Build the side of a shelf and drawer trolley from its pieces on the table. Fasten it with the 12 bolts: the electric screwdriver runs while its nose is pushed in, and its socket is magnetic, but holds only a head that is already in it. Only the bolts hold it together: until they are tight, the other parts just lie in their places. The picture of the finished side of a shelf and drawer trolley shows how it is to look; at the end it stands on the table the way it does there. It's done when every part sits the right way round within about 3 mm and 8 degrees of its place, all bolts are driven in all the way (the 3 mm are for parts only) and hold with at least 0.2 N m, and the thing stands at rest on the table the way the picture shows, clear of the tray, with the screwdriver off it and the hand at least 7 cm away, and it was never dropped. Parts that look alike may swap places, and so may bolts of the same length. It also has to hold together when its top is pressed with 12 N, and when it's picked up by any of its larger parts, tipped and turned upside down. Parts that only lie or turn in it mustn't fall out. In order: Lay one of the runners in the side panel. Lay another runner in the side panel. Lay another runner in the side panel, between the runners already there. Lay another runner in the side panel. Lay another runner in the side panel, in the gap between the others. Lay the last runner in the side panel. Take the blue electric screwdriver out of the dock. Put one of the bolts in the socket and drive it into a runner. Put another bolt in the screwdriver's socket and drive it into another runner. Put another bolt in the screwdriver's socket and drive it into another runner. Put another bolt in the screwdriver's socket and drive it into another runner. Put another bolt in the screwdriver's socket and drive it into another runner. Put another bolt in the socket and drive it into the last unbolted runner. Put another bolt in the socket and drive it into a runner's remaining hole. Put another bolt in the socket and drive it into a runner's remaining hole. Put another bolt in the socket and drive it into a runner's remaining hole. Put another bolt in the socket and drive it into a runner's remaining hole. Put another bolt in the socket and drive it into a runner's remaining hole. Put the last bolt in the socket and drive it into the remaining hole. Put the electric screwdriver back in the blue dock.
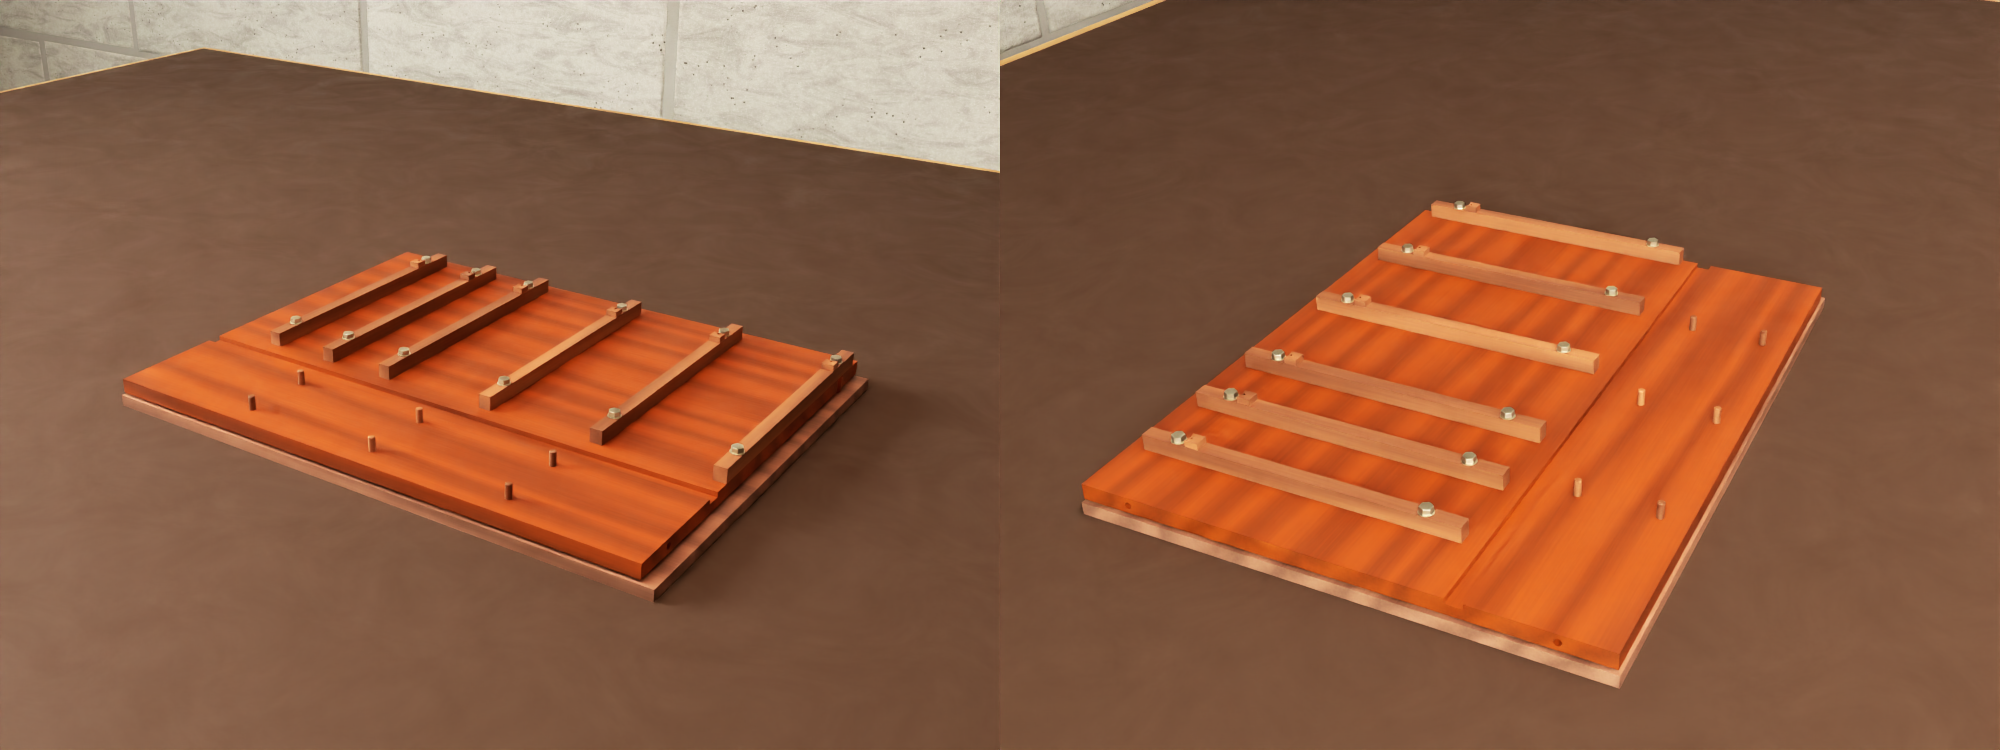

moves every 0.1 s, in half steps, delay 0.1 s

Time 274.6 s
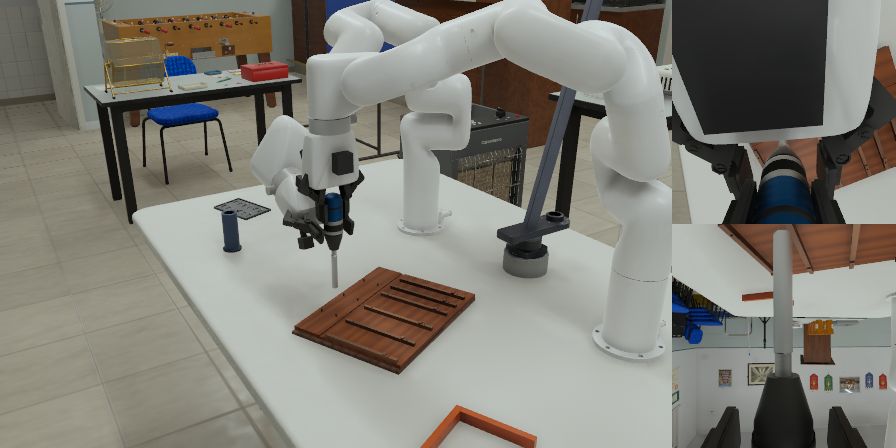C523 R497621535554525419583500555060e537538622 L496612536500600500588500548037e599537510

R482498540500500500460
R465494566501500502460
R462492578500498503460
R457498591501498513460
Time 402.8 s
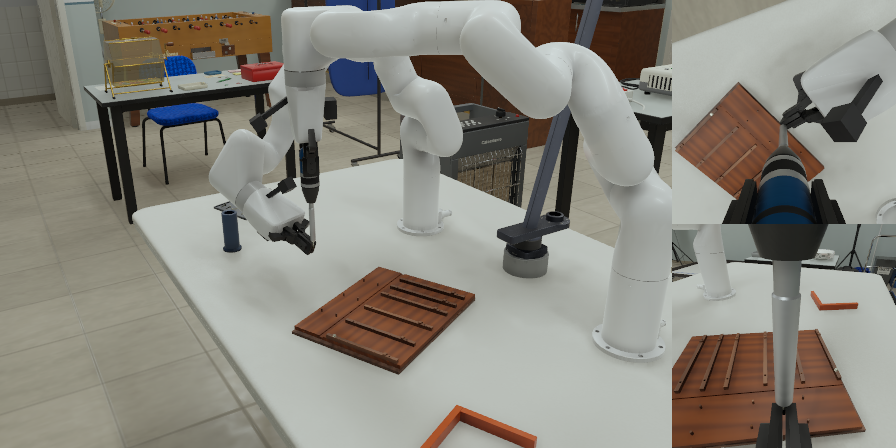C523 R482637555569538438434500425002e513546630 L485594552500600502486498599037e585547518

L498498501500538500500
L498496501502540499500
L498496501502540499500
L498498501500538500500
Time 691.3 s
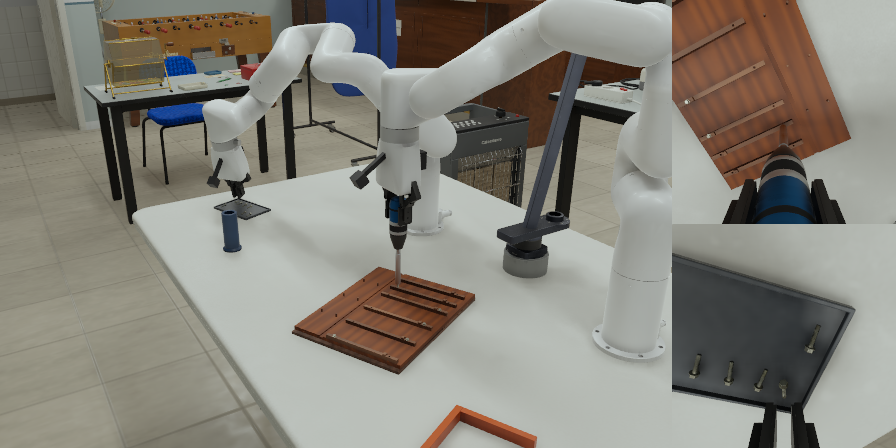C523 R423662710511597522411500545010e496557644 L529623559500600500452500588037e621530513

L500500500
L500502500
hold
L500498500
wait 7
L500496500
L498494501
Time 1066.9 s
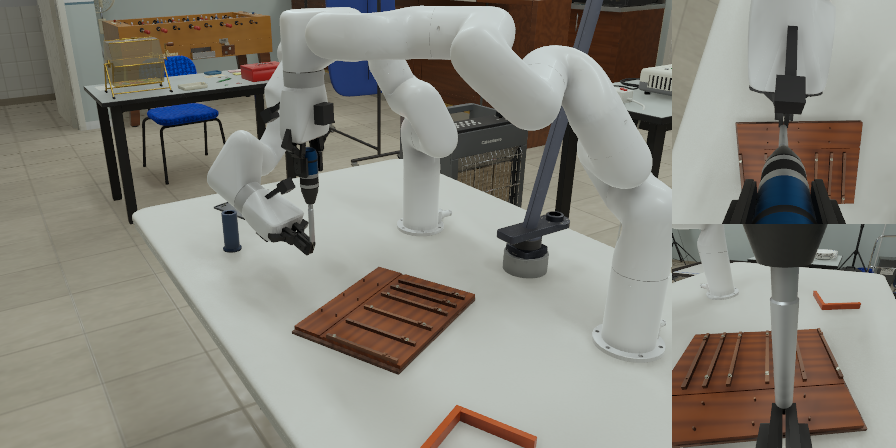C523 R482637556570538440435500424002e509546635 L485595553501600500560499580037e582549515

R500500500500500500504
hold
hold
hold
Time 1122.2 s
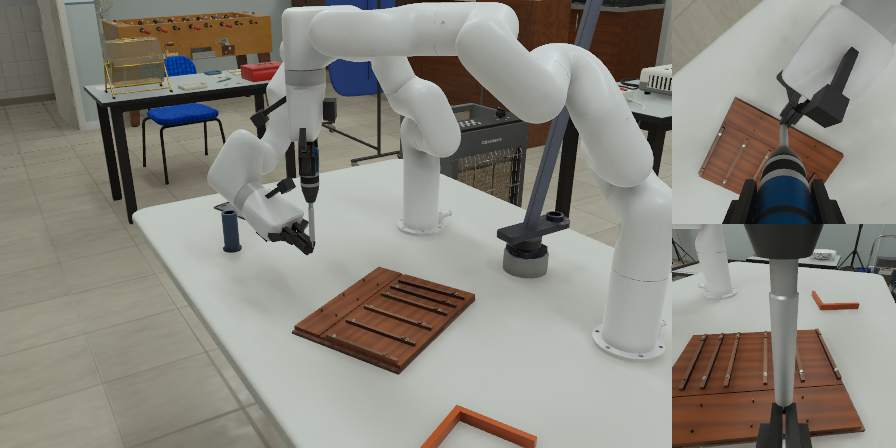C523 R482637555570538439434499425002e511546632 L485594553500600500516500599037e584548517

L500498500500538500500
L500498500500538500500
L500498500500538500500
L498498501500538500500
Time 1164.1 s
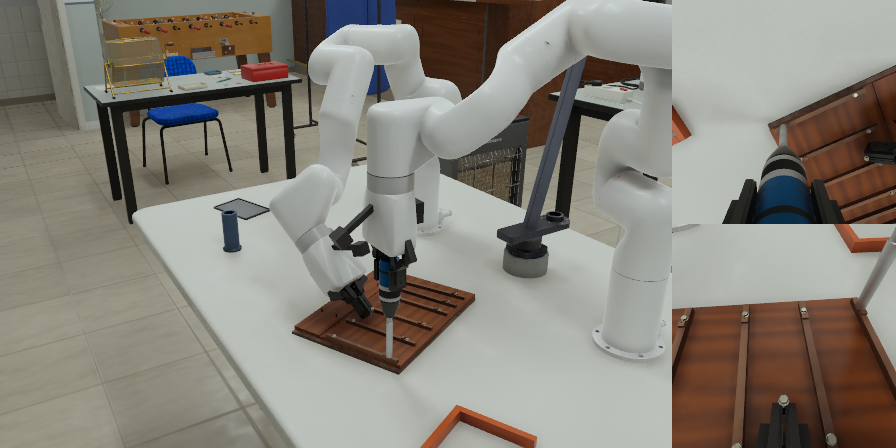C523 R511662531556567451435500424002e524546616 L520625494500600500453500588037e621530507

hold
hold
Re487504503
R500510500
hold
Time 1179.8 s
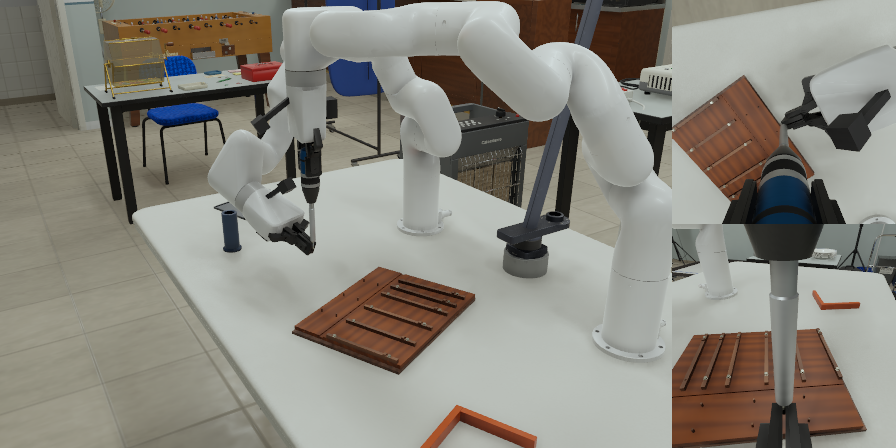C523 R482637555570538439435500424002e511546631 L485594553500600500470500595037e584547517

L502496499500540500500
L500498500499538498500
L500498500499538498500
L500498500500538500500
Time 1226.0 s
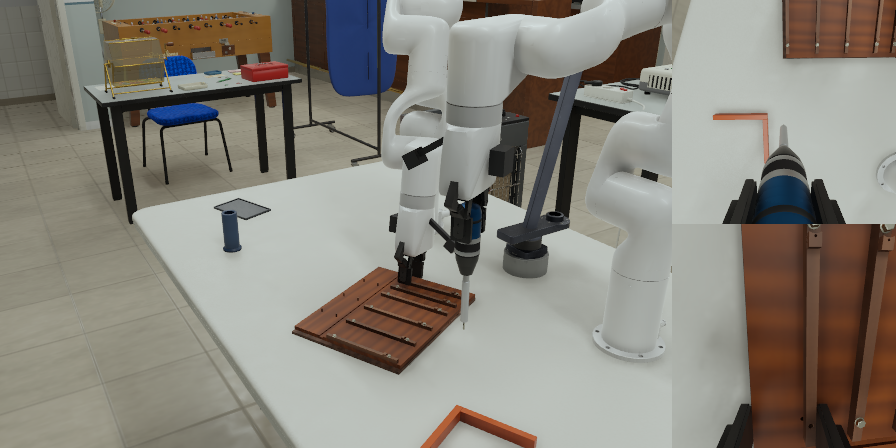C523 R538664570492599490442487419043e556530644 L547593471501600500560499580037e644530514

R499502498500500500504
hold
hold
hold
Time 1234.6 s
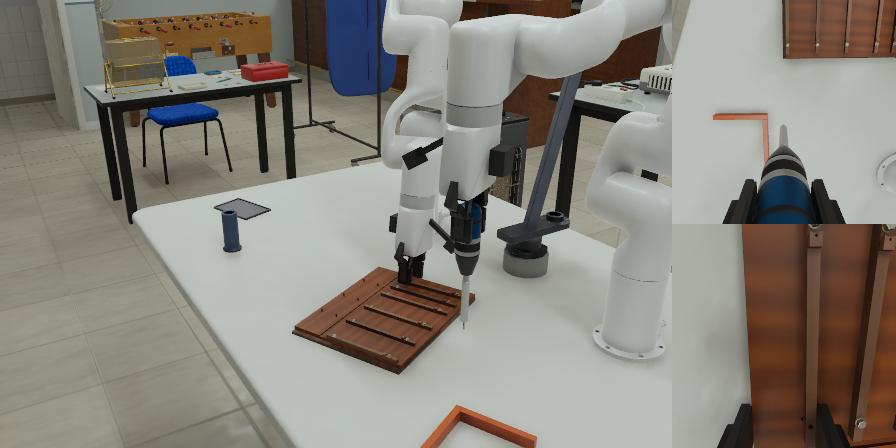C523 R538664570492599490442487419042e556530644 L547593471501600500560499580037e644530514

hold
R499500498497500500515
R499500498497500500504
R500500500498500501500
hold
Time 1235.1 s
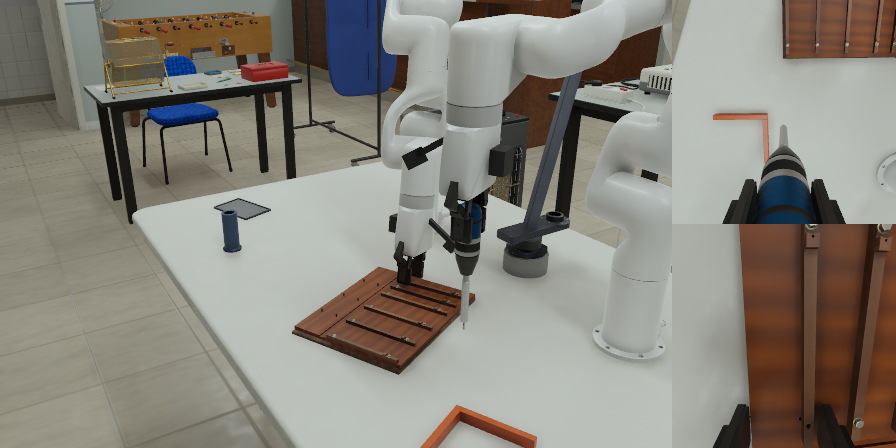C523 R537664569492599489442487420052e556530644 L547593471501600500560499580037e644530514

R500500500
hold
hold
hold
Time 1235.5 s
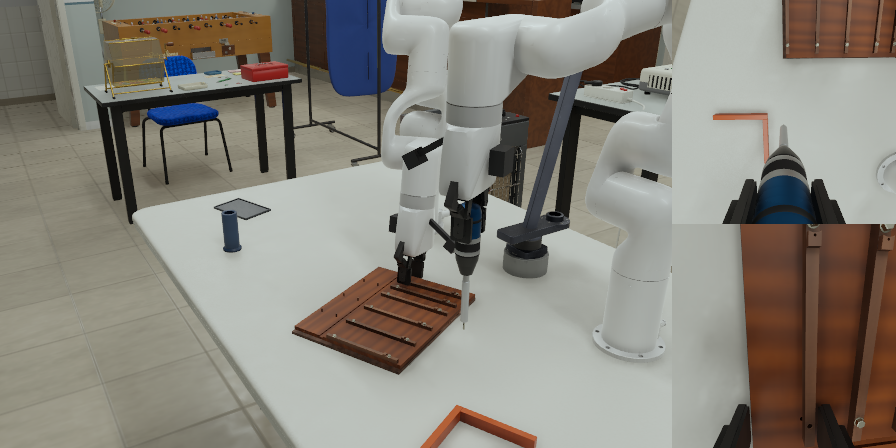C523 R537664570492599489442487419047e556530644 L547593471501600500560499580037e644530514

hold
hold
hold
hold
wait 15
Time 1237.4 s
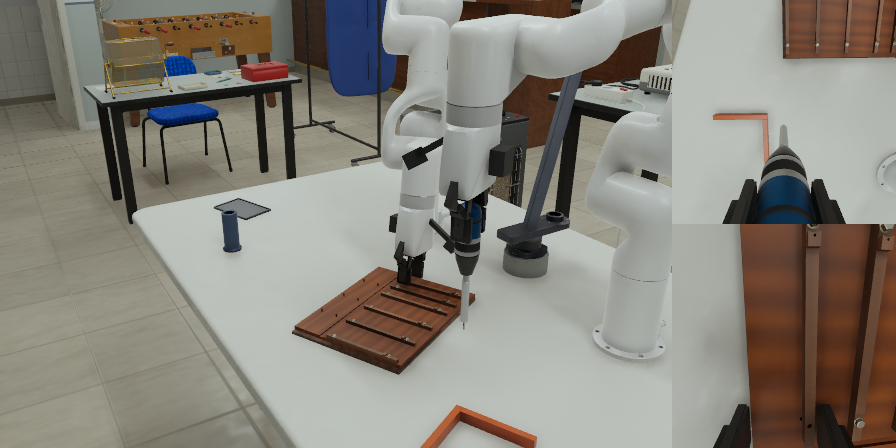C523 R537664569492599489442487419047e556530644 L547593471501600500560499580037e644530514

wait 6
R500500503
R501500504
hold
hold
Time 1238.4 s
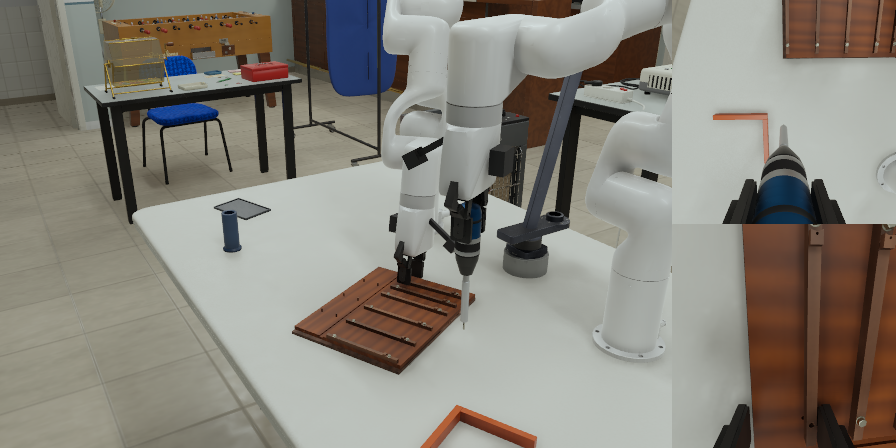C523 R538664570492599490442487419047e556530644 L547593471501600500560499580037e644530514

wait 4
R500500500500500500489
hold
hold
hold
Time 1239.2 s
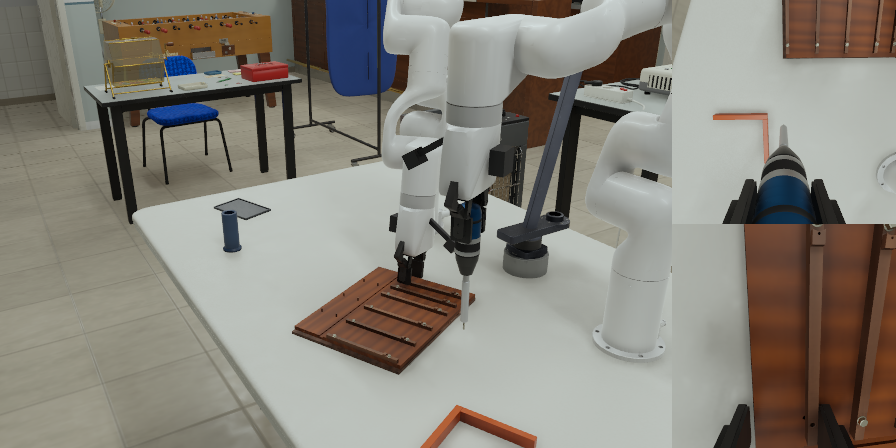C523 R537664570492599489442486420045e556530644 L547593471501600500560499580037e644530514

hold
hold
hold
hold
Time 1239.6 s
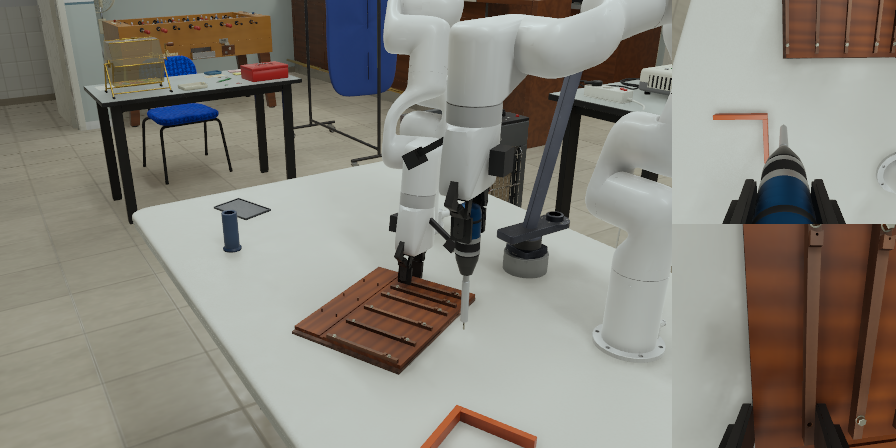C523 R538664570491599489442486420041e556530645 L547593471501600500560499580037e644530514

hold
R501502502500500500505
hold
hold
hold
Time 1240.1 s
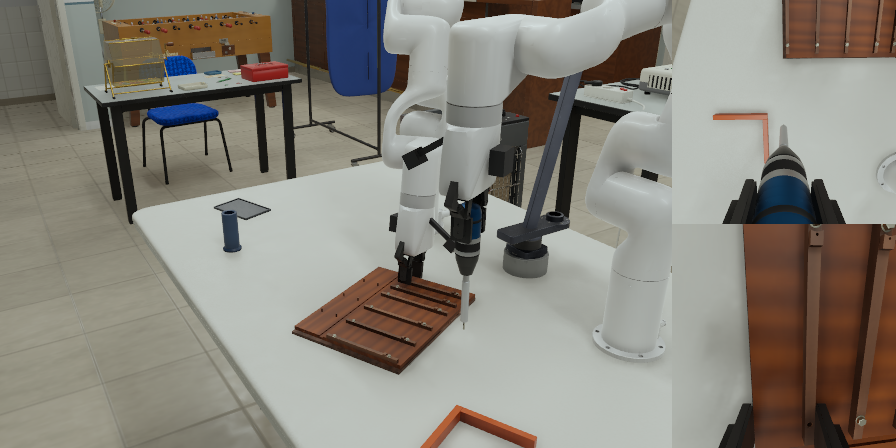C523 R538664570491599489442486420041e556530644 L547593471501600500560499580037e644530514

hold
hold
hold
hold
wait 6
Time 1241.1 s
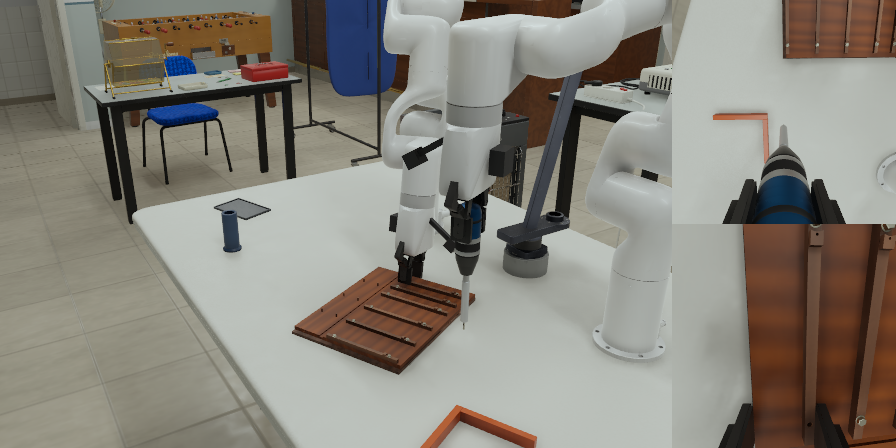C523 R538664570491599489442486420041e556530644 L547593471501600500560499580037e644530514

hold
hold
hold
hold
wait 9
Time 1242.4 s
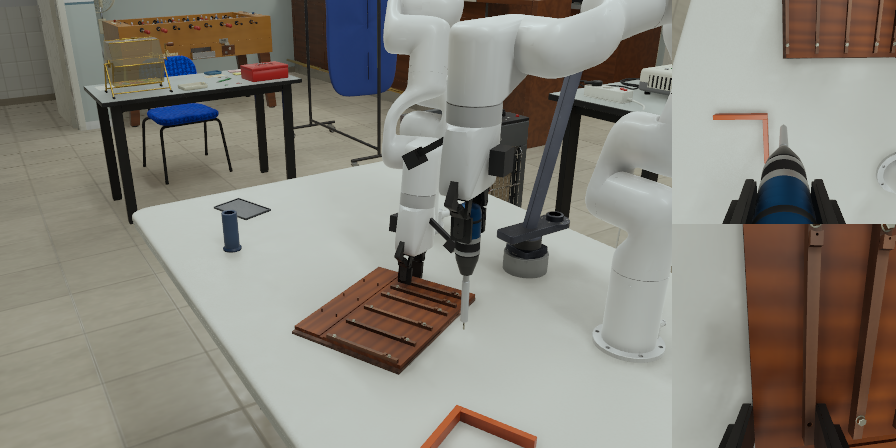C523 R538664570491599489442486420041e556530644 L547593471501600500560499580037e644530514

hold
hold
hold
hold
hold
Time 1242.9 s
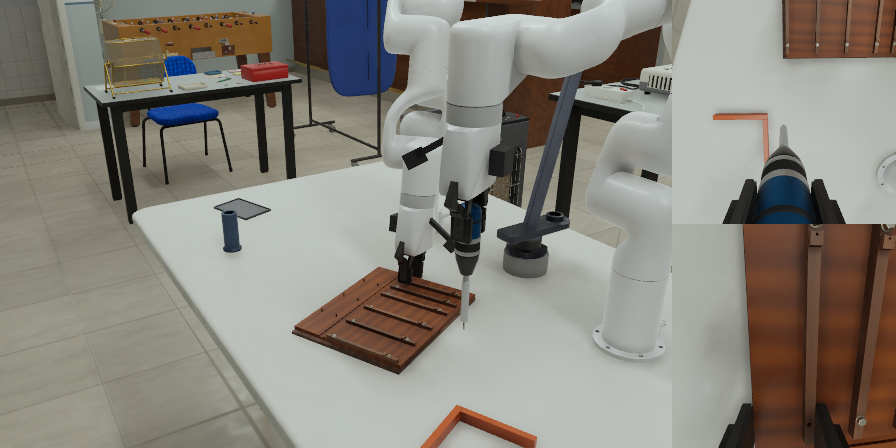C523 R538664570491599489442486420041e556530644 L547593471501600500560499580037e644530514

hold
hold
hold
hold
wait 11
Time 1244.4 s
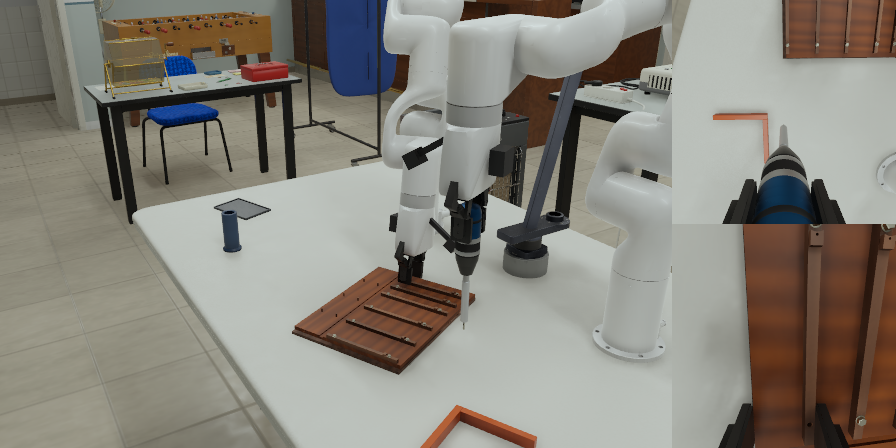C523 R538664570491599489442486420041e556530644 L547593471501600500560499580037e644530514

hold
hold
hold
hold
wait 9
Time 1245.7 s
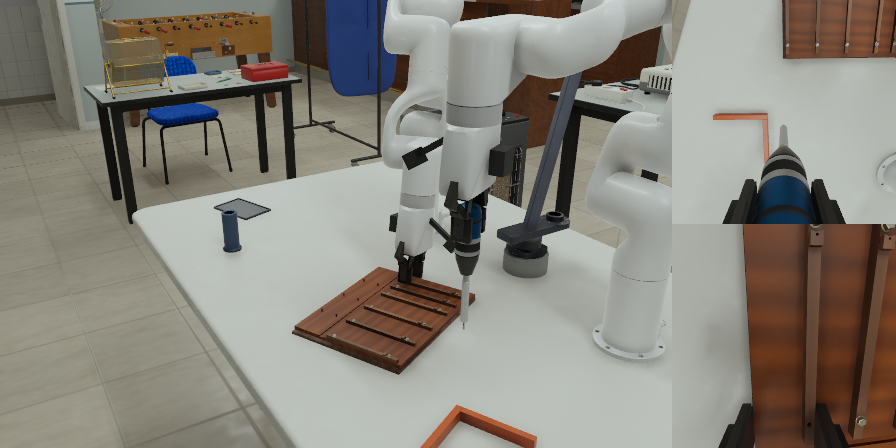C523 R538664570491599489442486420041e556530644 L547593471501600500560499580037e644530514

hold
hold
hold
hold
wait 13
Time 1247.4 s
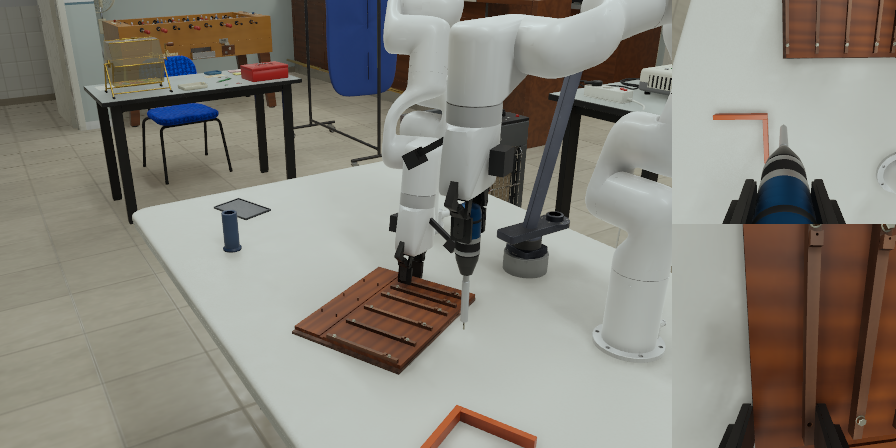C523 R538664570491599489442486420041e556530644 L547593471501600500560499580037e644530514

hold
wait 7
R501502502500500500514
R501502502500500500504
hold
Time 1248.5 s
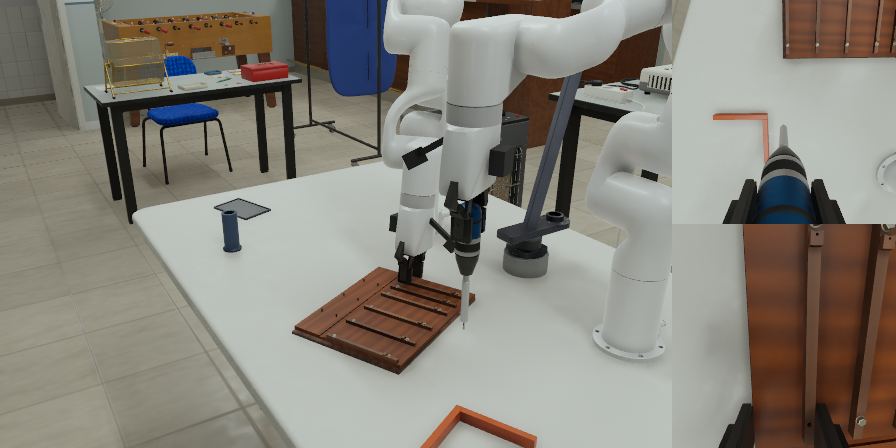C523 R538664570491599489442486420041e556530644 L547593471501600500560499580037e644530514

hold
hold
hold
hold
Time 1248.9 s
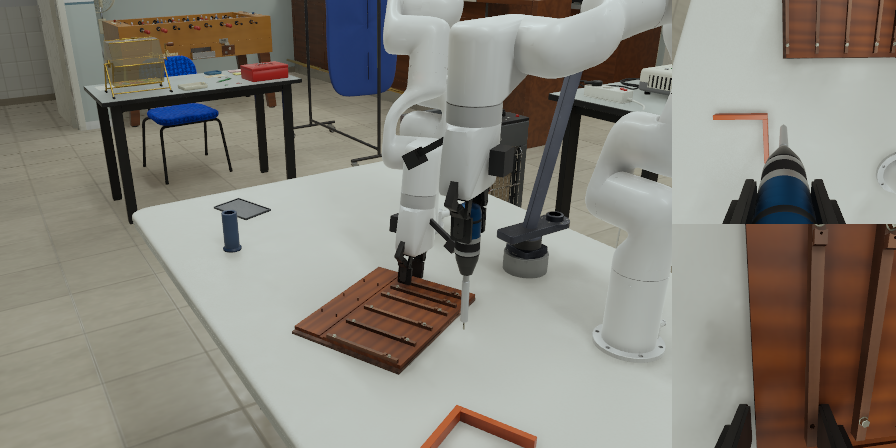C523 R538664570491599489442486420045e556530644 L547593471501600500560499580037e644530514

hold
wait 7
R500500500500500500489
hold
hold
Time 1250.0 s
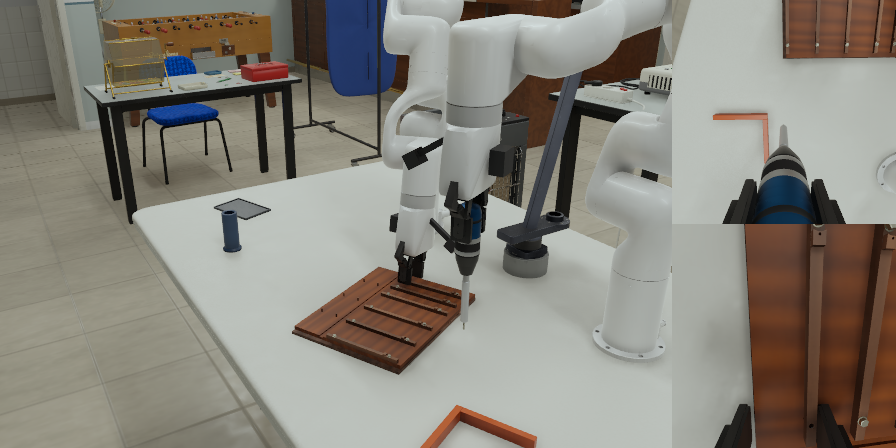C523 R538664570491599489442486420045e556530644 L547593471501600500560499580037e644530514

hold
hold
hold
R498502501502500499504
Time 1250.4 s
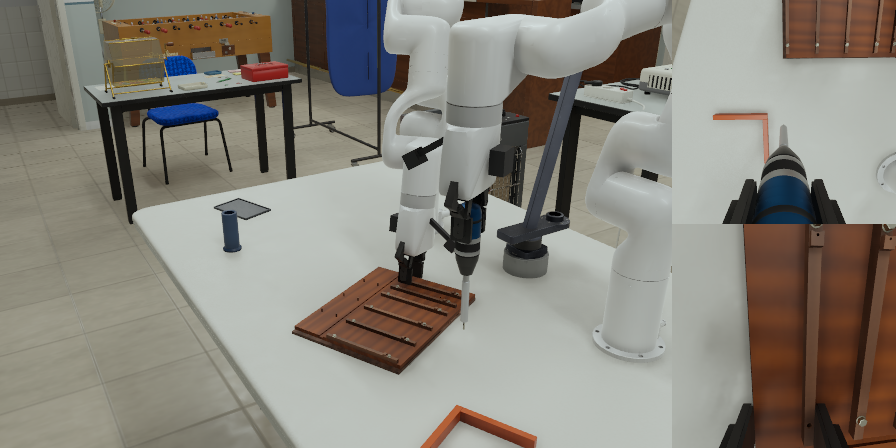C523 R538664570491599489442486420040e556530644 L547593471501600500560499580037e644530514

hold
hold
R498502501500500500500
hold
hold
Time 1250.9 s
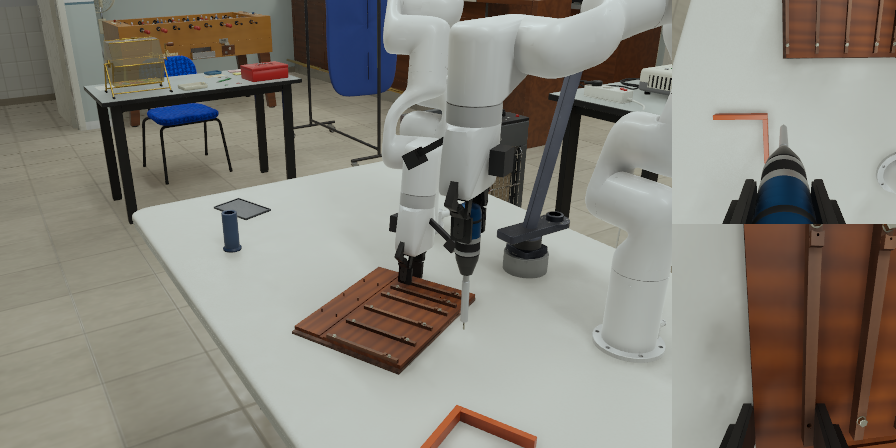C523 R538664570492599489442487420040e556530644 L547593471501600500560499580037e644530514

hold
hold
hold
hold
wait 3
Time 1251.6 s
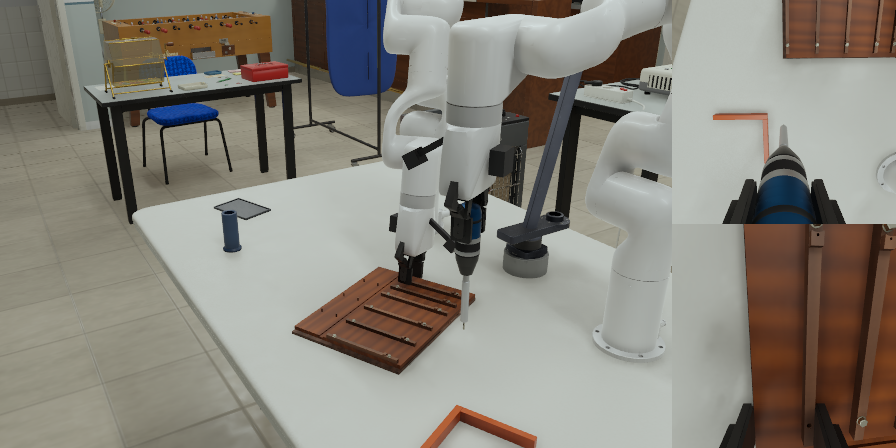C523 R538664570492599489442487420040e556530644 L547593471501600500560499580037e644530514

hold
hold
hold
hold
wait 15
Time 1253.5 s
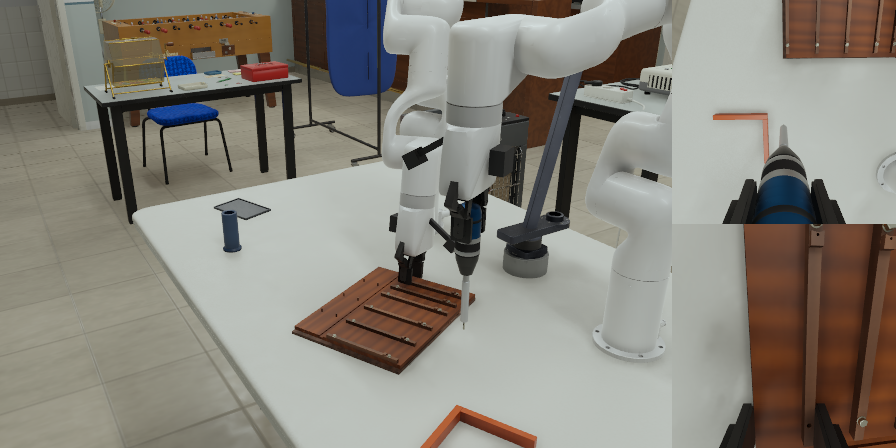C523 R538664570492599489442487420040e556530644 L547593471501600500560499580037e644530514

hold
hold
hold
hold
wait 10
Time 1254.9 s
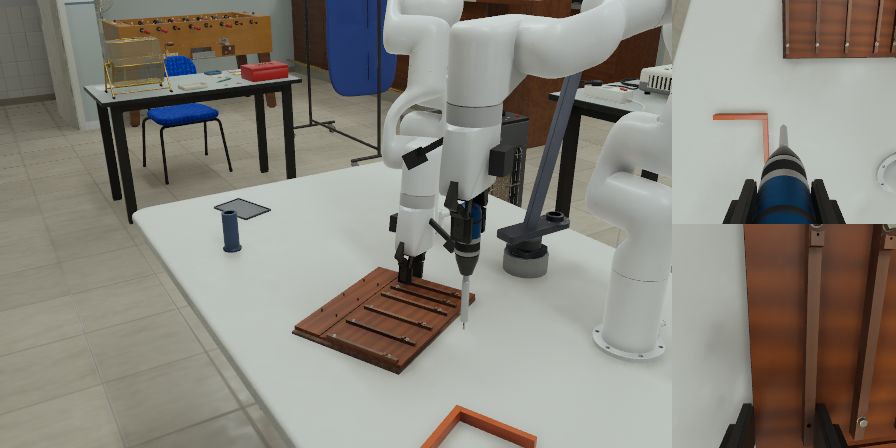C523 R538664570492599490442487420040e556530644 L547593471501600500560499580037e644530514

hold
hold
hold
hold
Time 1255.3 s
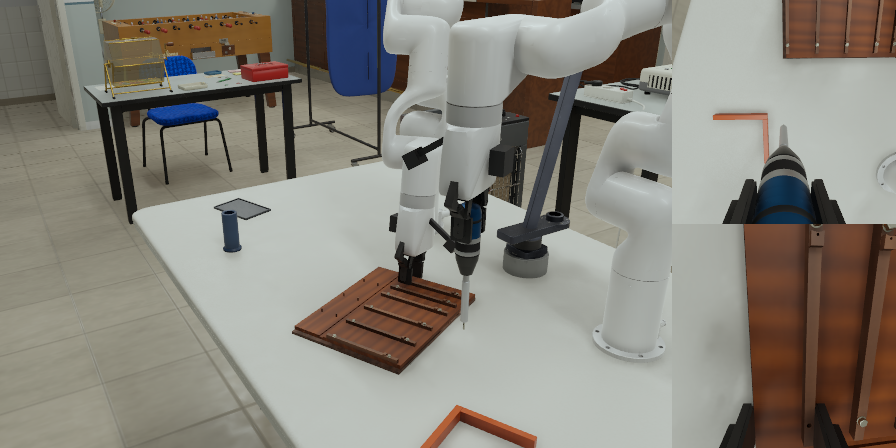C523 R538664570492599490442487420040e556530644 L547593471501600500560499580037e644530514

hold
R500500500500500500515
R500500500500500500507
hold
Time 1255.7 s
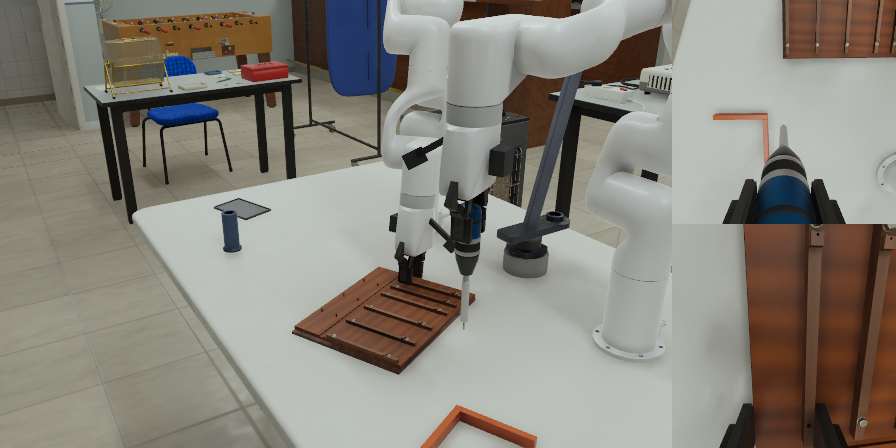C523 R538664570492599490442487420041e556530644 L547593471501600500560499580037e644530514

hold
R500500500
hold
hold
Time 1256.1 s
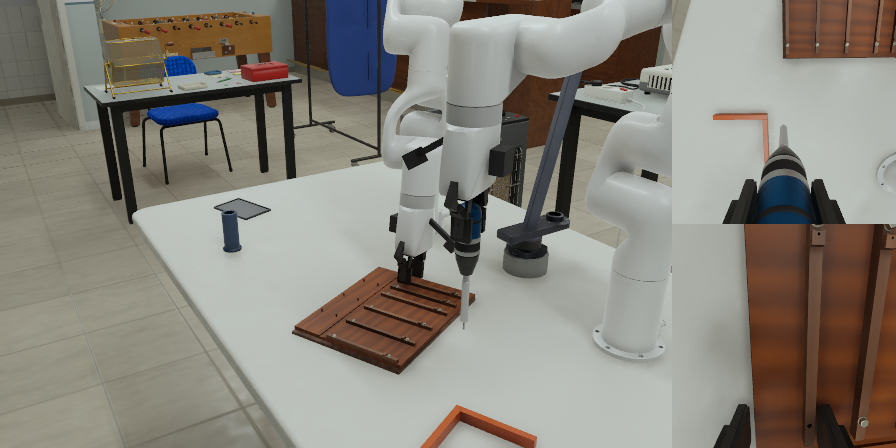C523 R538664570492599490442487420047e556530644 L547593471501600500560499580037e644530514

hold
hold
hold
hold
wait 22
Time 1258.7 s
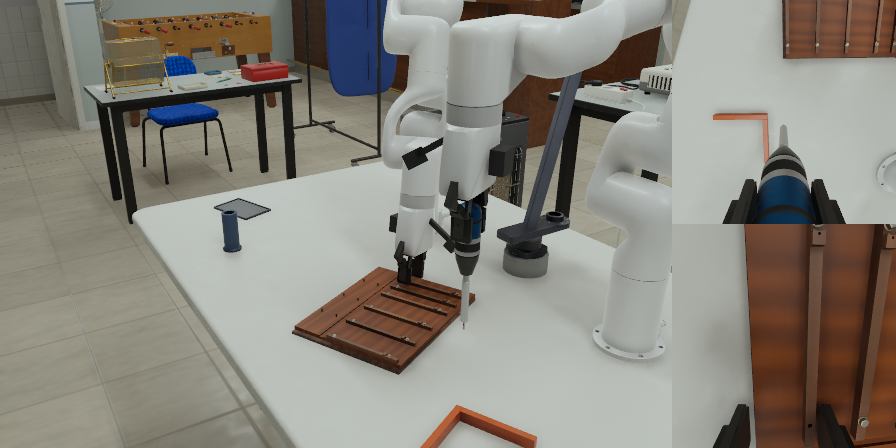C523 R538664570492599490442487420047e556530644 L547593471501600500560499580037e644530514

hold
hold
hold
hold
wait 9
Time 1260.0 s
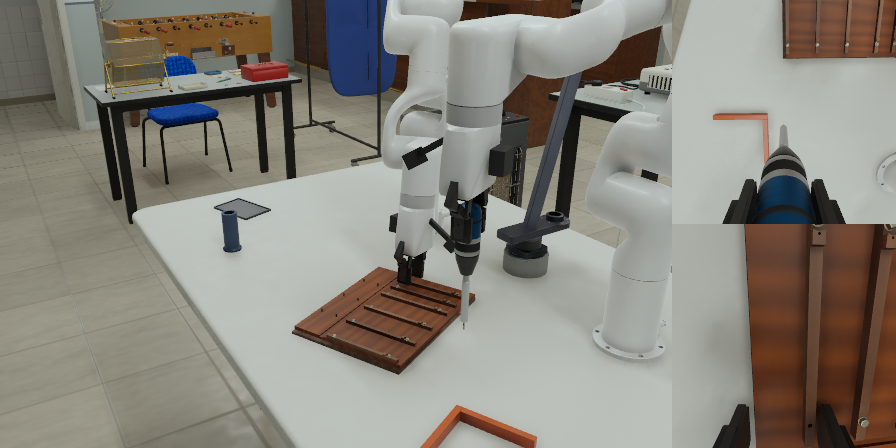C523 R538664570492599490442487420047e556530644 L547593471501600500560499580037e644530514

hold
hold
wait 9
R500498500
hold
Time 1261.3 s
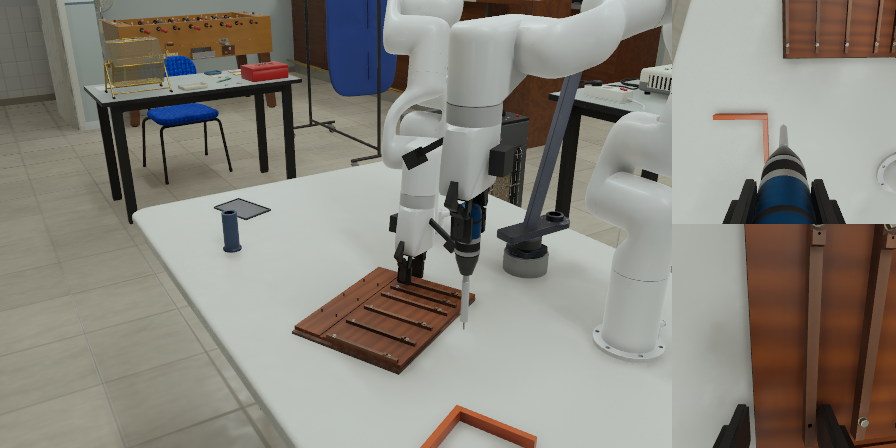C523 R538664570492599490442487420047e556530644 L547593471501600500560499580037e644530514

hold
hold
hold
hold
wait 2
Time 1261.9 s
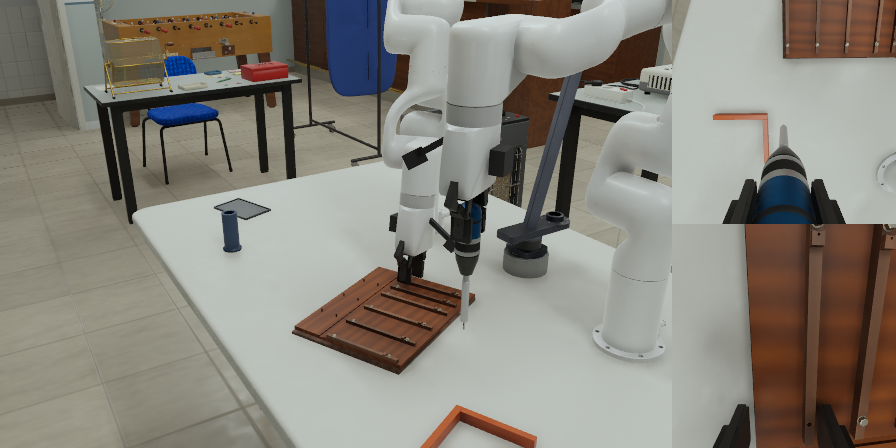C523 R538664570492599490442487420047e556530645 L547593471501600500560499580037e644530514

R500500500500500500487
hold
hold
hold
hold
